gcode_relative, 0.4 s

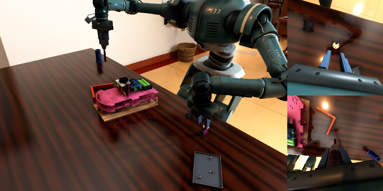R 448 -400 250, 0 0 -100, 34 -94 0, 31. L 385 270 70, -26 -1 -96, -2 100 -1, 28. Base. Camera 1024 696 634, -53 -68 -51, -79 62 0

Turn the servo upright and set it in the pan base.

T1 G91 G1 X0.0 Y0.0 Z0.0 A0.0 B0.0 C0.0 S0.2
T2 G91 G1 X0.5 Y0.1 Z-2.1 A0.5 B0.0 C-0.6 S28.4
